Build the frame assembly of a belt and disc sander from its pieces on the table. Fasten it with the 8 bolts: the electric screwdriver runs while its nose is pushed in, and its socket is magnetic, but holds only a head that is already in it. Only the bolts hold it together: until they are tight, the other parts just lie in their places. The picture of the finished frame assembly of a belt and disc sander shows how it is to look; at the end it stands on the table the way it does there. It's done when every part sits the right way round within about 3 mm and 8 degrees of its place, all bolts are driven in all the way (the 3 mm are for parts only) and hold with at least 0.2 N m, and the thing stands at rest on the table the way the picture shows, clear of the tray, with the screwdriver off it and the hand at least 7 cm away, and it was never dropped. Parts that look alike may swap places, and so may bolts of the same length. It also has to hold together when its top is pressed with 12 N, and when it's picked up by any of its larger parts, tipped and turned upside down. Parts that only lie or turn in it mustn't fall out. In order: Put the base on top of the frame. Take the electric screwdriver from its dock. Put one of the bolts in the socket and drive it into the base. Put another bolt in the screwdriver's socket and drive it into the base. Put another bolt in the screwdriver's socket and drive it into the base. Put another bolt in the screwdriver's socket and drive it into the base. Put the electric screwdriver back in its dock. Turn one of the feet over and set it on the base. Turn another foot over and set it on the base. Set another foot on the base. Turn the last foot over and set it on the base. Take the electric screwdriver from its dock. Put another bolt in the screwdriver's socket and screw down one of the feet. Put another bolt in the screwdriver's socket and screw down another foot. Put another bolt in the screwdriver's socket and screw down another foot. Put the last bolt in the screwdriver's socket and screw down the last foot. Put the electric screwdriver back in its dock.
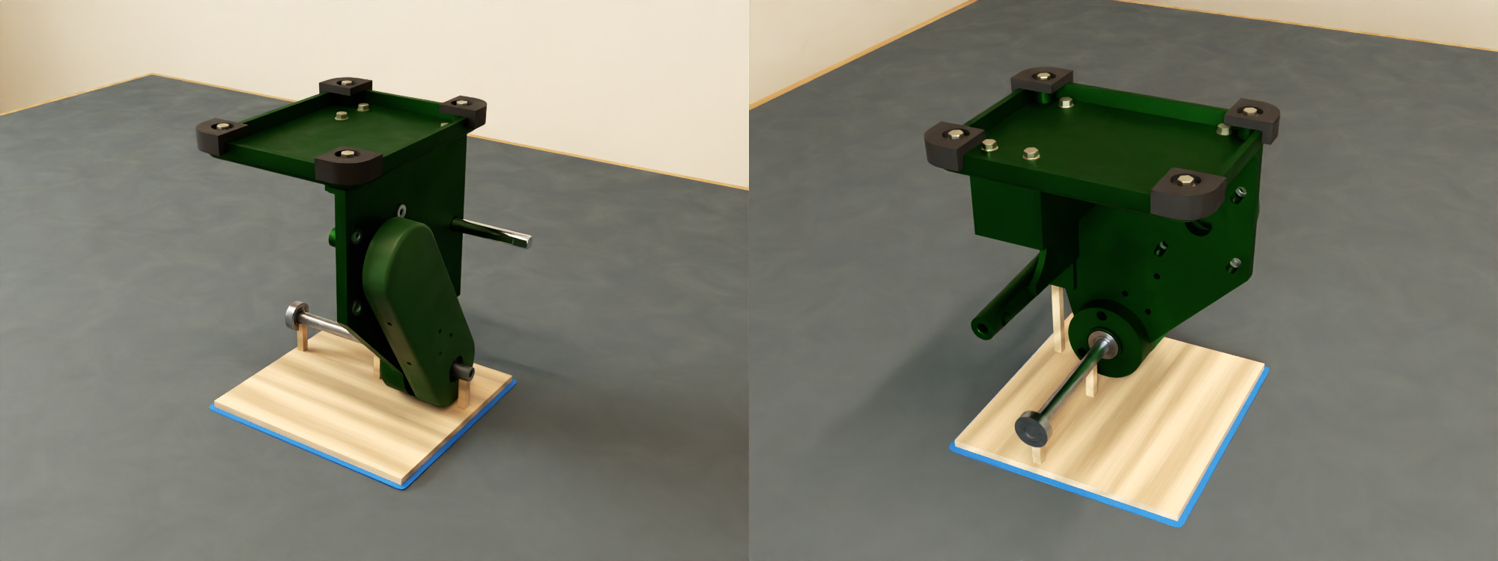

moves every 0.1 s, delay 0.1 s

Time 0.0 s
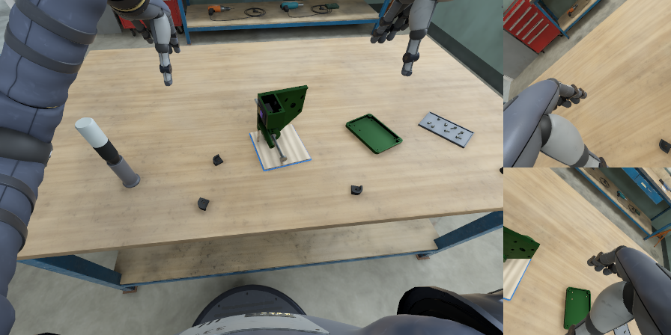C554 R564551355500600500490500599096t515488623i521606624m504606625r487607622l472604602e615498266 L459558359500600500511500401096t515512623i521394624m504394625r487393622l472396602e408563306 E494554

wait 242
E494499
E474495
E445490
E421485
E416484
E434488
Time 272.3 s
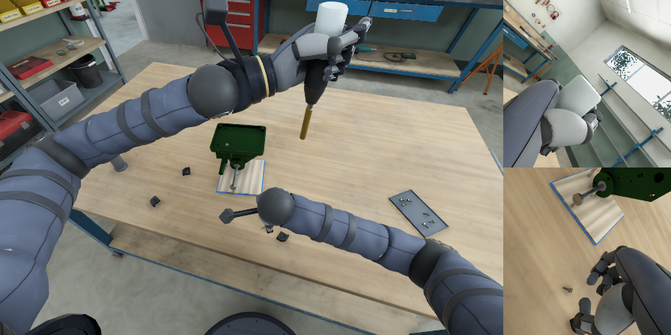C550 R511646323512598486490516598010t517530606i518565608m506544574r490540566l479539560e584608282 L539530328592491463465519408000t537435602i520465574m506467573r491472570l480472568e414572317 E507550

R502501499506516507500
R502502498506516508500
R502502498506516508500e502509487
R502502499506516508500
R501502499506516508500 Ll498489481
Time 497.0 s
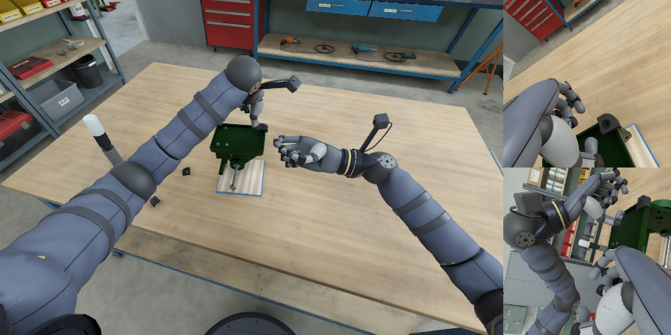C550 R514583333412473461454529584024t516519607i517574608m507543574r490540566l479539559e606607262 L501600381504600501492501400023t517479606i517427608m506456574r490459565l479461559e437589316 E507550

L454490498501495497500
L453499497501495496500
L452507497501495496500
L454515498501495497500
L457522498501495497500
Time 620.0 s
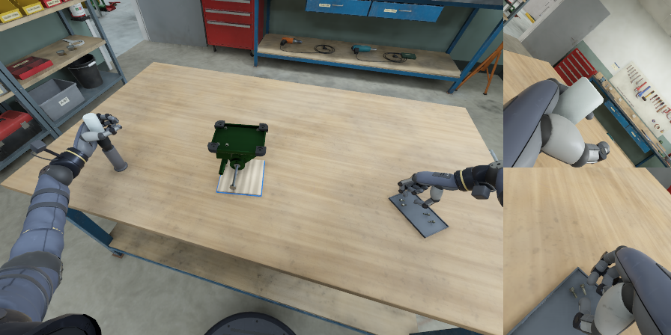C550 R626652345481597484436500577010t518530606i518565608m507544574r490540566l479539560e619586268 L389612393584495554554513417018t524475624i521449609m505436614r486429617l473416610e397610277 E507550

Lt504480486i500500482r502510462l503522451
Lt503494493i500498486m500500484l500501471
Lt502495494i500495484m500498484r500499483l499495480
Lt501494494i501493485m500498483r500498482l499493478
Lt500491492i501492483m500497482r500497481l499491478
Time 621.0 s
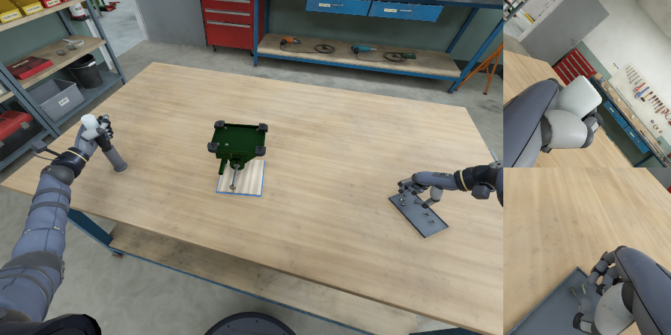C550 R626652345481597484436500577010t518530606i518565608m507544574r490540566l479539560e619586268 L389612394584494554554513417000t535439602i520464575m505463576r490466574l479469572e397610278 E507550

Lt499491496i500490481m500493478r499492474l500489476
Lm500492480r500494475l499489477
Lt498490495m500493478r500492474l500489475
Li501490481m500493479l500489476
Lt498489493m500493477l500489475
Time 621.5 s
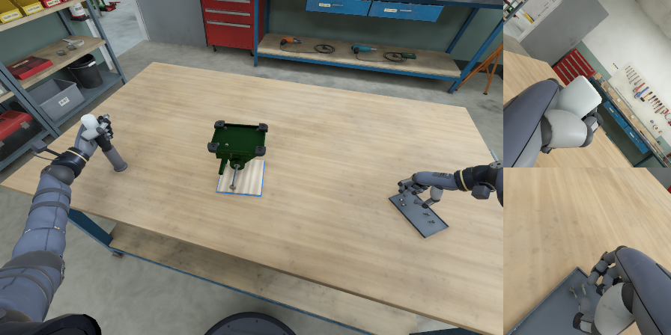C550 R626652345481597484436500577010t518530606i518565608m507544574r490540566l479539560e619586268 L390612394584494554554513417000t535438604i520464575m505463576r491468573l479470571e397610278 E507550

Lt498488492i501490480m501493478r499490474
Lm501493476
Lt498488492l500488475
Lt498487491i501491480
Lm500493476l500488474
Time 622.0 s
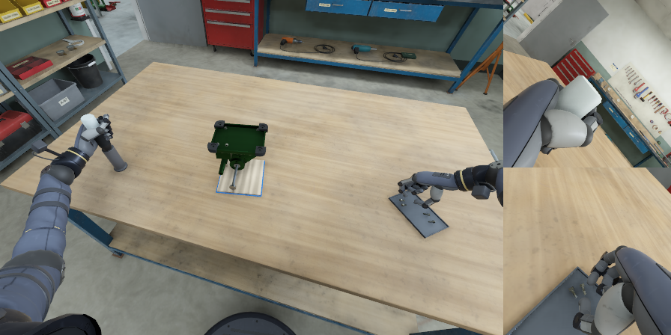C550 R626652345481597484436500577010t518530606i518565608m507544574r490540566l479539560e619586268 L390612394584493554554514417000t535438604i520464575m506464576r491469572l479471571e398610278 E507550

Li500491479
hold
Ll500488474
Li501491479l500488473
Lt498488492i501491478
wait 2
R498502498 Li500491478
R497504497 Lt498488493
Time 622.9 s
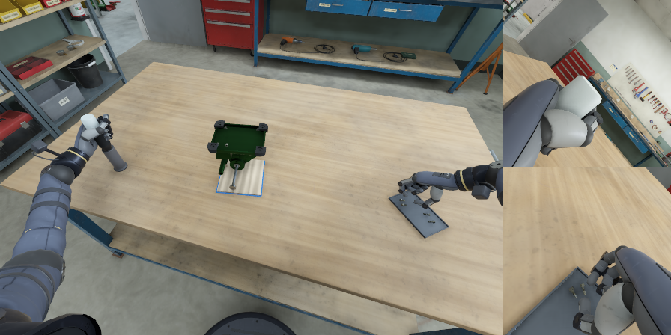C550 R626652345481597484436500577010t518530606i518565608m507544574r490540566l479539560e619586268 L390612394584493554554514417000t535437603i520465574m505464575r491469572l480472570e398610278 E507550

R496507496
R495510496 Li500491477
R495510496
R497507497 Lt497488492
R499505499 Ll499488474
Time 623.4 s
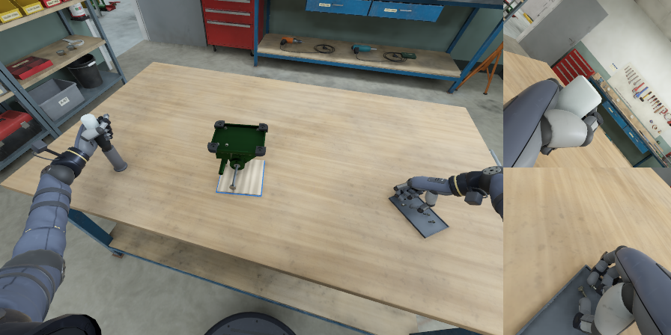C550 R623657343481597484436500577010t518530606i518565608m507544574r490540566l479539560e619589266 L390612394584493554554514417000t535438604i519465574m505464575r491469572l480472570e398610278 E507550

R499504500
hold
R499501499 Lt498488493l499488474
Rt500505500i501495500 Ll498488474
Li501491477
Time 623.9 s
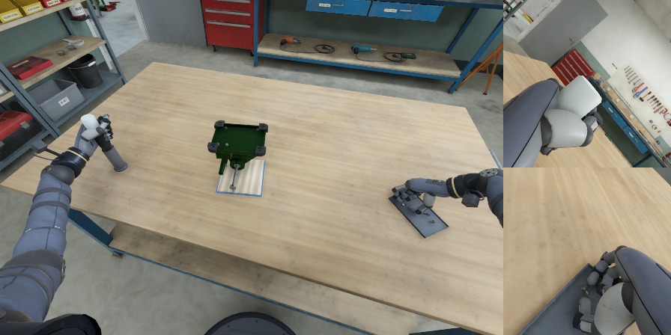C550 R623658343481597485436500577009t518530606i518564608m507544574r490540566l479539560e618589266 L390612394584493554554514417000t535438604i519465574m505464575r491469572l479472570e398610278 E507550

hold
Ri500495500 Lr498489474l498488475
Lm501492476
Rt499501501i500496501
Rt500502501i501496501
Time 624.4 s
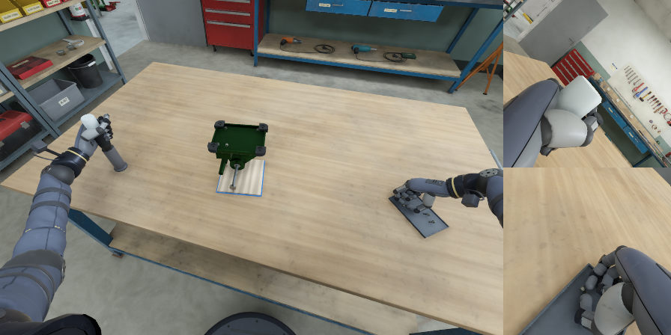C550 R623658343481597485436500577001t518535606i518557607m507544574r490540566l479539560e619589266 L390612394584493554554514417000t535438604i520465574m506464575r491470572l479472569e398610278 E507550

Rt500503500i501495500
R500500499t500503500i501495500 Lr499489474l499488475
R500498499t500503500
R500495499t500498500i499500500 Lm500492476
R500490499t500501499i500498498m500500499r500500499l500500499
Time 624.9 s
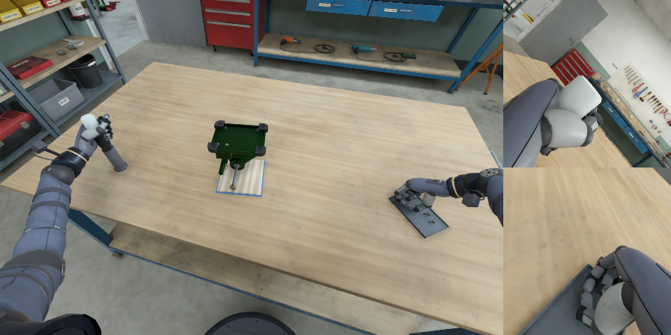C550 R623657343481597484436500577000t518538607i519552608m507544574r490540566l479539560e619589266 L390612394584493554554514417000t535438604i520465574m506464575r491470571l479472570e398610278 E507550

R500487499t500503498i500496497m500500497r500500497l501500497
R500487499t500506497i501494497e506492496 Lt497488492
R499490499m500500497r500500497
Rt501507496i502493496m500500497r500500497l500500498
Rt501508496m500500497l500500498
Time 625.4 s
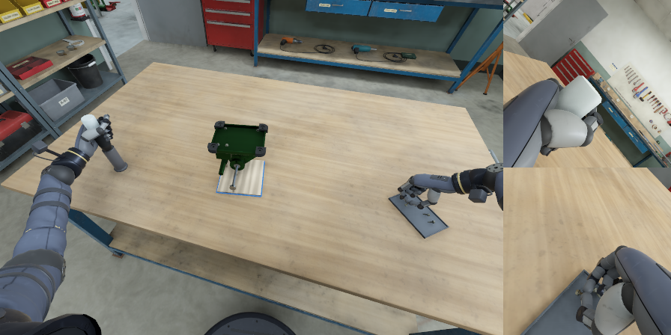C550 R623653343481597484436500577000t517537606i520551608m507544571r490540562l479539556e621587264 L390612394584493554554514417000t535438604i520465574m505464575r491470571l479472570e398610278 E507550

Rt501509496i501492495m500500497r500500497l500500498
Ri498495497m500500497r500500497l501501498
Rm500500497l501501498 Ll498488475
R500499500i501494496m500500497r500501497l500501498
Rt502507497m500500497l500501498
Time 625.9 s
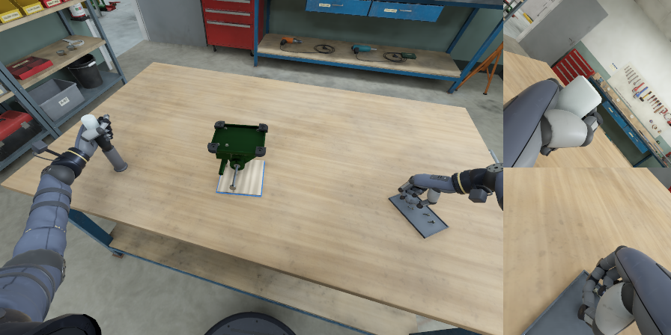C550 R623653343481597484436500577000t517540605i520549607m507544566r490540559l479540553e621587264 L390612394584493554554514417000t535438604i520465574m505464575r491470571l479472569e398610278 E507550

Rm500500497
R501499500i501495496 Lt497488493
R505499503t501502499i500500498m500500502r500500502l500499501
R507499506t501495502i499509500m499499504r500499506l500499504
R505499504t501489503i498514501m499499509l500499507
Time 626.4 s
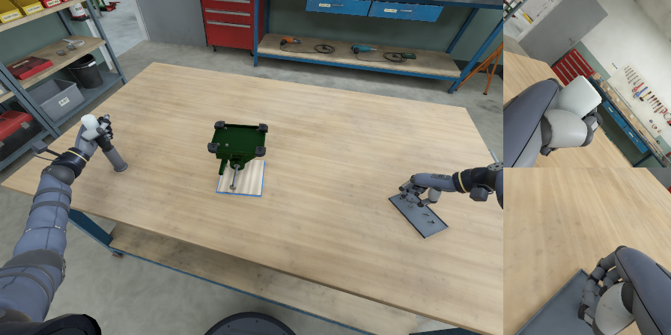C550 R625653344481597485436500577000t517540605i519551607m507544564r490541558l479540552e620587266 L390612394584493554554514417000t535438604i520465574m505464575r491470571l479472569e398610278 E507550

Rl500499506 Lr499488475
Rr500500502 Li500490477
Rt500498499i500503500m500500502r500500502
Rm500501502l500500501 Ll499488475
Rr500500502
Lt498488492
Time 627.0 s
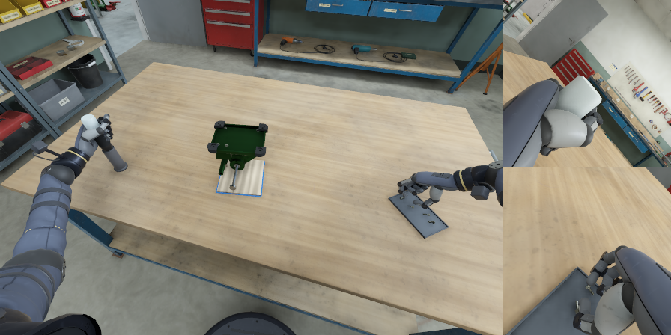C550 R625653345481597484436500577009t517530607i518565608m506544574r490540565l479539559e619586268 L390612394584493554554514417000t535438604i519465574m505464575r491470571l479472569e398610278 E507550

hold
hold
hold
hold
Lt498488493
hold
hold
Lt499488492
hold
Ll498488475
Li501490477
hold
hold
hold
hold
hold
hold
hold
Ll499488475
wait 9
Lt498489493
Ll498488475
hold
hold
hold
hold
hold
hold
hold
hold
Li500490477
hold
hold
hold
hold
hold
Ll499487475
hold
hold
hold
hold
hold
Ll498488475
hold
hold
R502496501501501499500t500501499i500499499 L497499498
R507488504503502496500t500504498i500496498m500500499r500500499l500500499 L498495498r498488475
R514484508505503493500t501507497i501494497m500500497r500500497l501500497 L498486498
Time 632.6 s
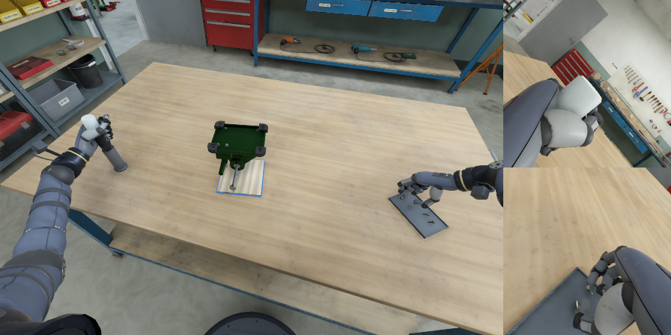C550 R626652345482597485436500577009t517530606i518565608m506544574r490540566l479539560e620586268 L390612393584493554554514417000t536438604i519466574m505464575r491470571l479472569e398610278 E507550

R519486511507504491500t501508497i501493497 L498474498
R522490512508504491500m500500497r500500497 L499464499
R522494512507504491500t499496503i499503503m500500502r500500502l500500502 L501459499i501490477r499488475e479489489
R518497510505503493500l500500502 L502456499
Rt499494503m500499503 L505457498499501501500
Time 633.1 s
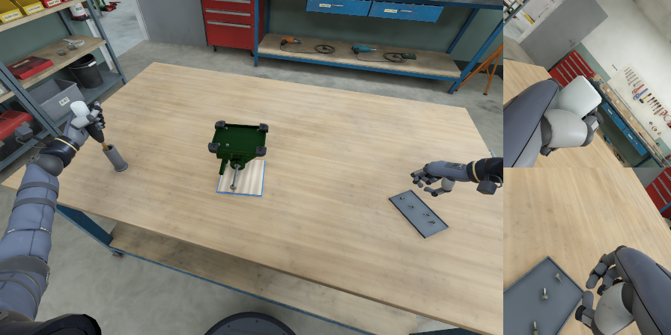C550 R637646352497600497442500581000t518537604i519558605m506544571r491540563l479539557e623583265 L389598393584494554555513417000t536438604i519466574m505465575r491471571l479472569e392607274 E507550

R502500501501500499500m500500502r499500502l500500501 L513461496500503501500m500492476
L526467493500506501500
R500500499 L536472490500508501500
R500500499 L541475488500509500500e489490493
L543477487501510500500
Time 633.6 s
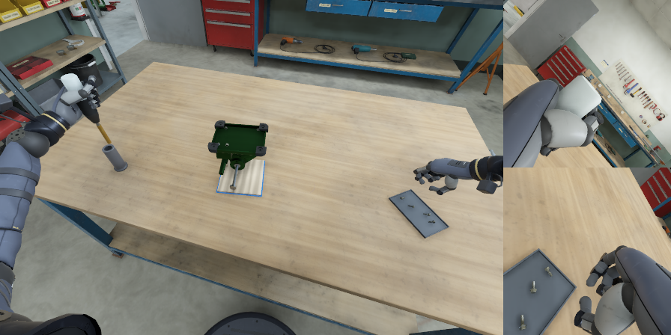C550 R639645353500600500442500582006t517532607i518563608m506543574r490540566l479539559e623583266 L400578390588494547548514413000t536438604i520466574m505465575r491471571l479472569e384601270 E507550

L544479487501510501500
L544480488500510501500
L544479487500510500500l499487475e493489503
L545480486501510500500
L545482487501510501500
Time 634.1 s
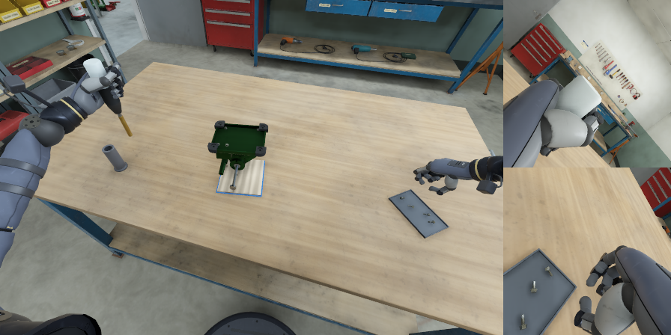C550 R639646353500600500443500582006t517532607i518563608m506543574r490540566l479539559e623583266 L424567383595492530531514406000t536438604i520466574m505465575r491471571l479472569e381597269 E507550

L545483487501510501500
L545483487501510500500e498490511
L546484487501510500500
L547484487500510501500
L547484487500510501500
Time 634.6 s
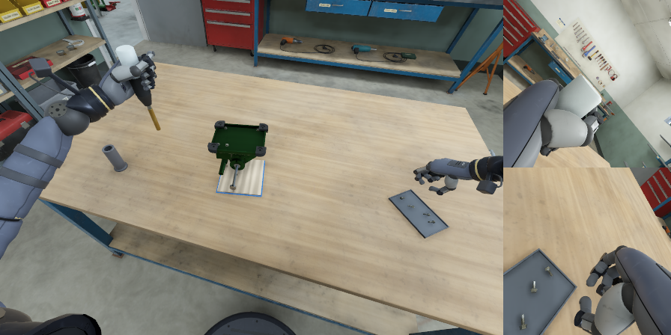C550 R639646353500600500442500582006t517532607i518563608m506543574r490540566l479539559e623583266 L450558375599491511513516402000t536438604i520466574m505465575r491471571l479472569e381594275 E507550

L547484487501509501500
L548485487501509501500l498488475
L547485486501510501500
L546485486501510500500m500492476
L545486488501509500500e513489525
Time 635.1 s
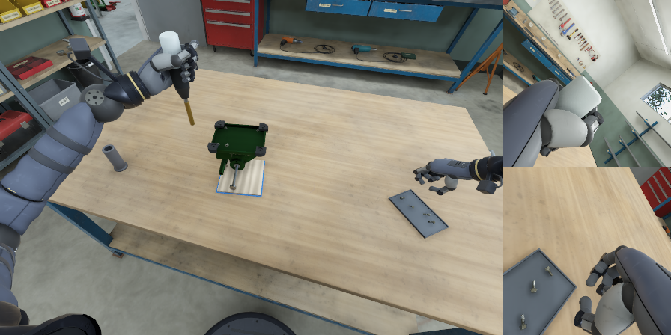C550 R639646353500600500442500582006t517532607i518563608m506543574r490540566l479539559e622583266 L477549367599491492494518402000t536438604i520466574m505465575r491471571l479473569e386590287 E507550

L539488490501507501500
L527491493500505501500
L515495496500503501500
L505497498
hold
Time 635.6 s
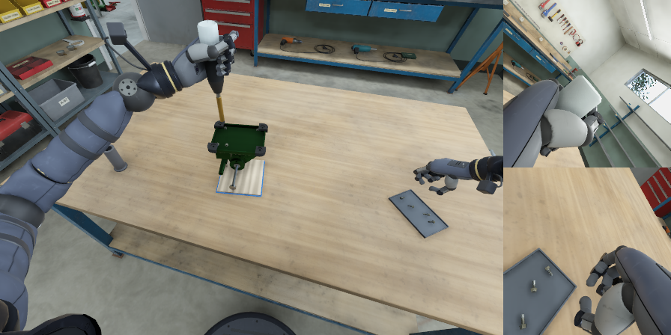C550 R639646353500600500442500582006t517532607i518563608m506543574r490540566l479539559e622583266 L495544362597490480482518403000t536438604i519466574m505465575r491471571l479473569e392587297 E507550

Lm501492476l499487475
hold
hold
hold
hold
hold
hold
Lm500492476
Ll498487475
hold
Lr499488475
hold
hold
hold
hold
hold
hold
Li500490478
hold
hold
hold
Li501490478
Ll498487476
hold
hold
hold
hold
hold
hold
hold
Ll499487476
hold
hold
hold
hold
hold
hold
hold
Ll498487476
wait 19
R500500499500501500500t500496500i500503499
R497499498500505502500 Li501490478
